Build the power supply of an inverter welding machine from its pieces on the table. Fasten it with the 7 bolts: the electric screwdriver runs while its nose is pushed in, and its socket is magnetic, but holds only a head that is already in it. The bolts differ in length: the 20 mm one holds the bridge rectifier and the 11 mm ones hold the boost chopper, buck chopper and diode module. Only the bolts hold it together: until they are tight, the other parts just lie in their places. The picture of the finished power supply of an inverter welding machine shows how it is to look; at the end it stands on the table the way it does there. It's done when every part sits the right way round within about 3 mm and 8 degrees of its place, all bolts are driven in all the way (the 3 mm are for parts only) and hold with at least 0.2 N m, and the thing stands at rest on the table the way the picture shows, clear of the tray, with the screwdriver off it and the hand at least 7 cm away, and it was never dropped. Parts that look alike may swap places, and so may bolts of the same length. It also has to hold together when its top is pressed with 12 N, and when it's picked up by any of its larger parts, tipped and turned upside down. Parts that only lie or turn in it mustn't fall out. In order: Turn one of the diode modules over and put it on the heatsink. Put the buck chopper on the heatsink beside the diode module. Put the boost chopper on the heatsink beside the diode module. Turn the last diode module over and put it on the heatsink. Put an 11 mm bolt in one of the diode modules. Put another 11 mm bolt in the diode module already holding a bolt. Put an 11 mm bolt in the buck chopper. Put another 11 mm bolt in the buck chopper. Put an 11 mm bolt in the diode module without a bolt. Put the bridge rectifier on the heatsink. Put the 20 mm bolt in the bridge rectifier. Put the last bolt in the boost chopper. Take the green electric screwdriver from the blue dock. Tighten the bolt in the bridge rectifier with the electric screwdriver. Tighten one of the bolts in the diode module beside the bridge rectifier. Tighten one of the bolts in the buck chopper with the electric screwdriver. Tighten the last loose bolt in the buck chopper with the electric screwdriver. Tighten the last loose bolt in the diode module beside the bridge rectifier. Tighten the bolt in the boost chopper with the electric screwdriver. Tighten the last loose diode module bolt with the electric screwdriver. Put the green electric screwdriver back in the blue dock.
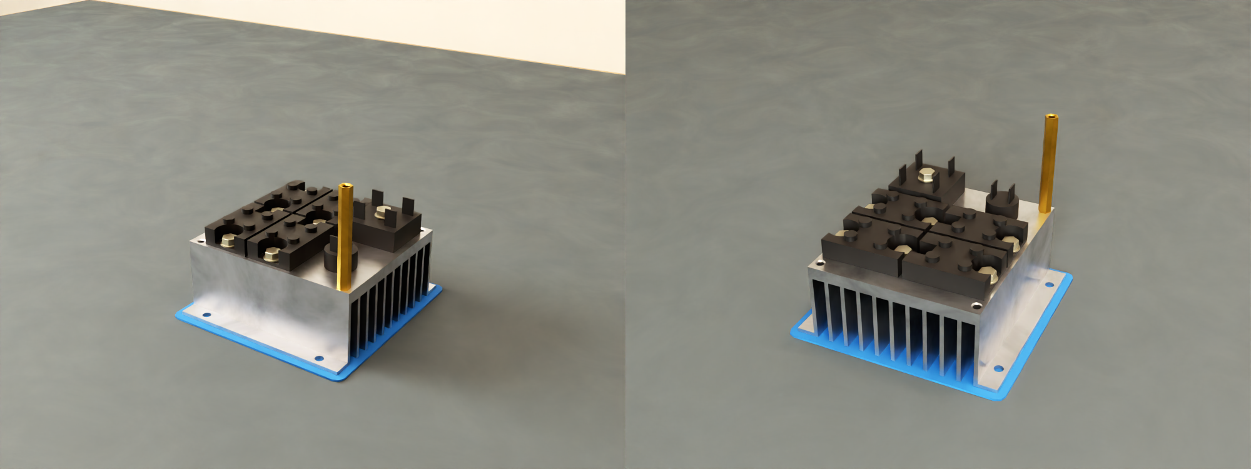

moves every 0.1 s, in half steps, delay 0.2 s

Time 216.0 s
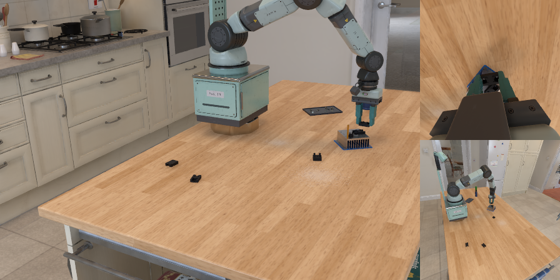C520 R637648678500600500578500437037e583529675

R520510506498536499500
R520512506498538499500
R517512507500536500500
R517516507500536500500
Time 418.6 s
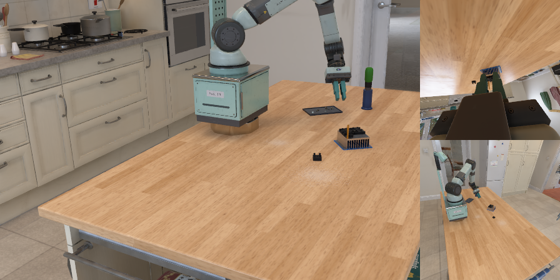C520 R624637729500580441600500499014e592521734

R483526607536506500500
R484530601536506500500
R486536587534506499500
R489542577533506498500
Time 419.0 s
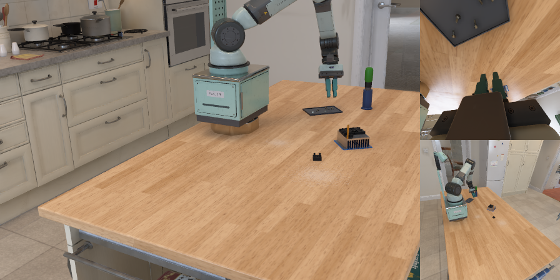C520 R620642751498593463600500494014e593521735

R492544555527506499500
R494542537523504499500
R496530519516502499500
R499520509
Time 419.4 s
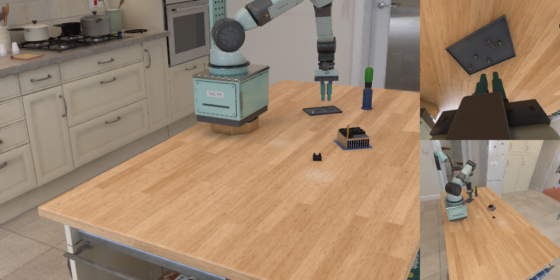C520 R619650763498598480600500491014e595525735

R501510503503500499500
hold
hold
hold
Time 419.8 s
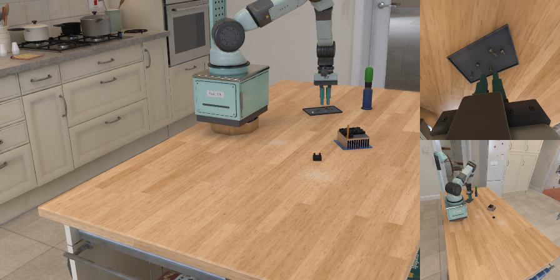C520 R618654765499599486600500490014e596528734

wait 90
R501504496
R500510493500498500500
R502516487500494500500e507512490
R504522483500492500500
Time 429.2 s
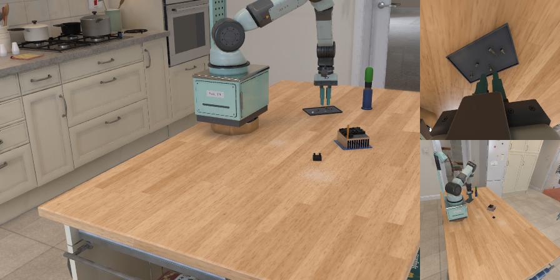C520 R619654765499599486600500490014e596528734

R505524486
R503522495
R501516498
R501512498
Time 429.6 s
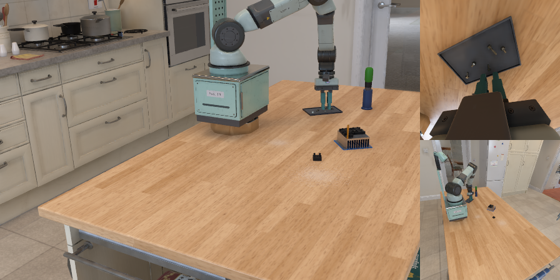C520 R619659762499599486600500494014e598531733

R501508498
R500504500
hold
hold
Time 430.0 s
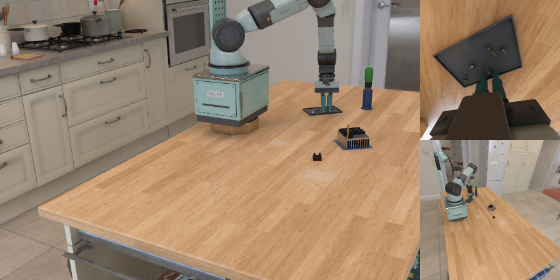C520 R619661762499599486600500494014e599533733

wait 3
R500502500500498500486
hold
R500500500
hold
hold
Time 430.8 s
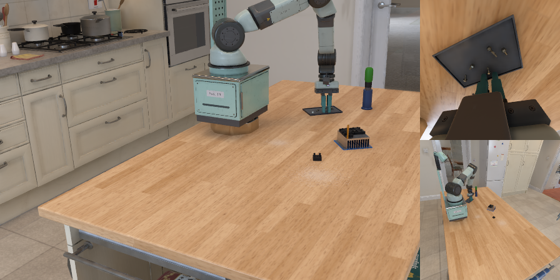C520 R619661762499599486600500495007e599533733

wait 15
R500496500
R500488500
R501474496497502501500
R500454486490502500500
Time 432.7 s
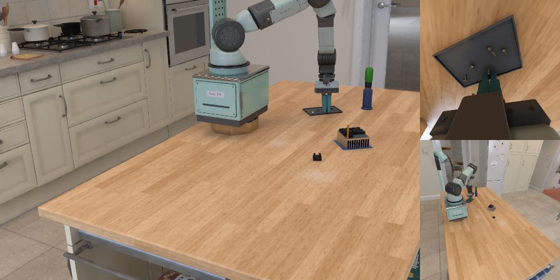C520 R619661762499599486600500495006e599533733

R503436471480502501500
R508430450470502501500
R511434430466502503500
R513444414464502502500
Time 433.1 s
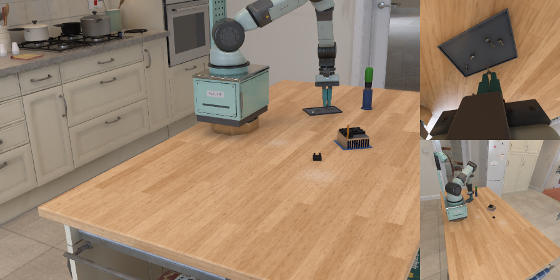C520 R620650757499597476600500494006e595524733

R514456405463504501500
R514464398460504502500
R514472398462502503500
R515478394462502503500
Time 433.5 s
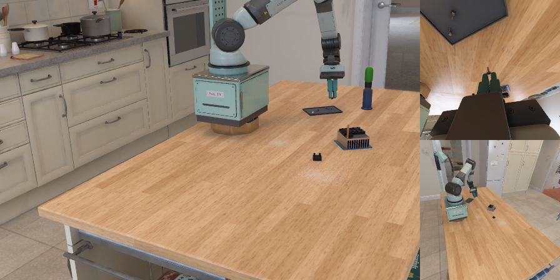C520 R622639739496588452600500491006e592520733

R515486394464502502500e513520495
R514492391463504504500
R513496388462504503500
R515498389462502503500
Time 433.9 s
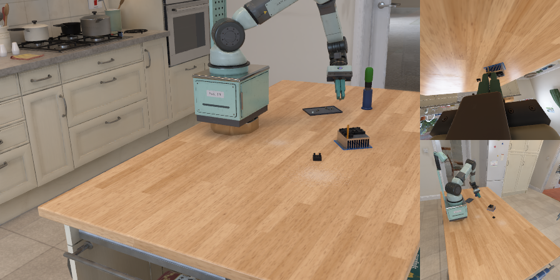C520 R624635719493574433600500490006e594522733

R517502393462502503500
R517510400463502504500
R518516403463502504500
R513520417466502503500
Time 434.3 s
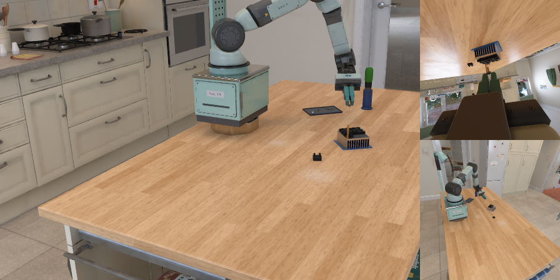C520 R627634696489553416599500487006e598531732

R509524431468502505500
R507528454473500504500
R505528475480500501500
R503522488488500499500
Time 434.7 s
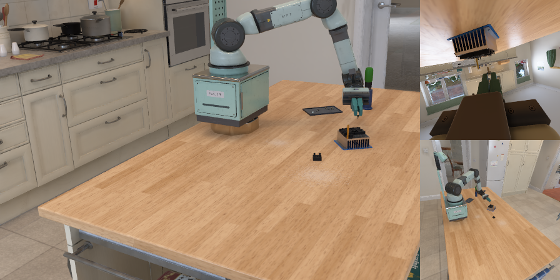C520 R630639676485527405599500485006e605551732

R502514494494500501500
R501506498
R500502500
hold
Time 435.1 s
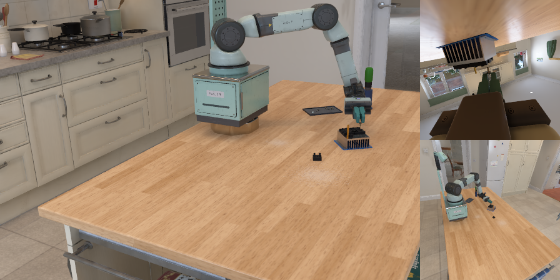C520 R631643673485519403599500485006e606558732

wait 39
R500502500
R500506500
R500510500
R502514501
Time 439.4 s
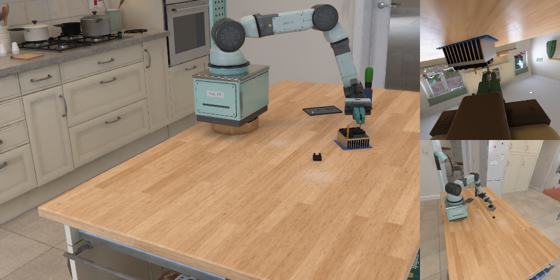C520 R631643674485519403599500485006e606558732

R502514501
R500512500
R499506502
R499504502
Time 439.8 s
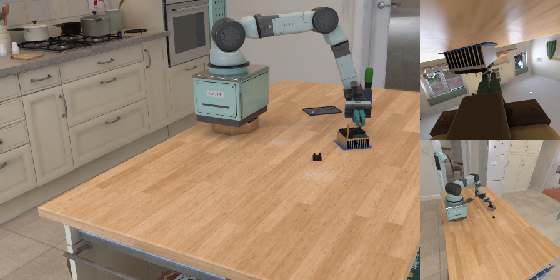C520 R631646674485519403599500485006e606560732

hold
hold
hold
hold
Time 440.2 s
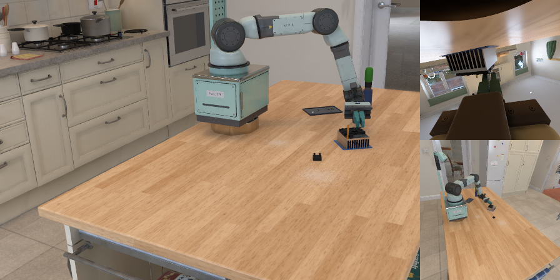C520 R631647674485519403599500485006e606561733

hold
hold
R500500500500500500514
R500500500500500500504
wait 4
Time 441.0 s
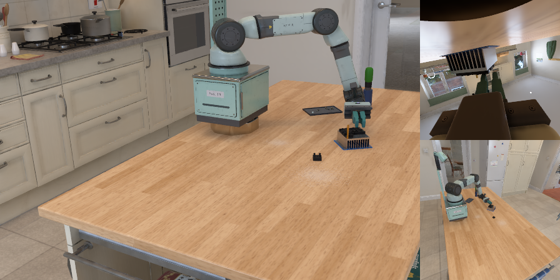C520 R631647674485519403599500485010e606561733

hold
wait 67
R500496500
R499486502503500499500
R495474514511502498500e495452489
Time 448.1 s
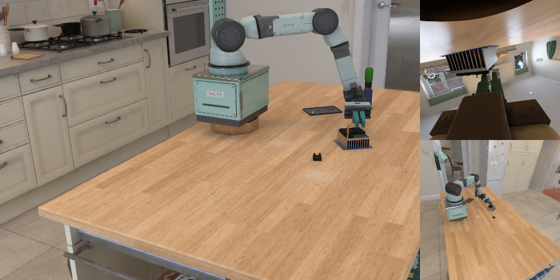C520 R631646674485519403599500485010e606561733

R492462533522504496504
R484462555529506496500
R476468574532508495500
R470476586535508495500
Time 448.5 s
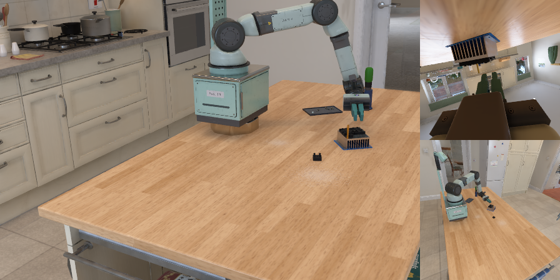C520 R630640679484530406599499483010e605552731

R468482597536508493500
R468490599534508492500
R468496604534508492500
R469500602533510494500
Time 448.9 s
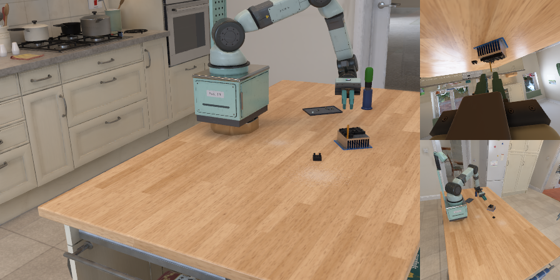C520 R623636698482553417598500478014e600534731

R471504603534510492500
R471508599533508491500
R470510601533508491500
R471514599533508491500
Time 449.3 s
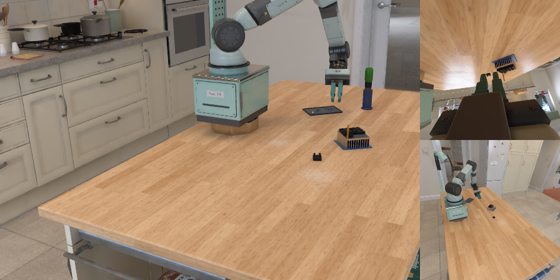C520 R617636722482575436596499472014e594523733

R469518598533508491500
R468522597533508491500e494488498
R467524598534508489500
R470528586532508488500
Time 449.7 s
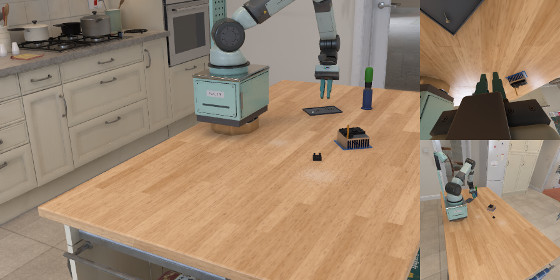C520 R610640744485589457594500466014e592519734

R476536578532506488500
R481542560528506490500
R483542542524506493500
R490536525518504495500
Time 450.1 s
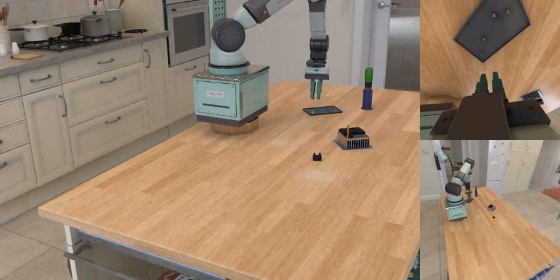C520 R606646759491597476593499462014e591519736

R497526512511502495500
R499514504
R500506500503500499500
hold
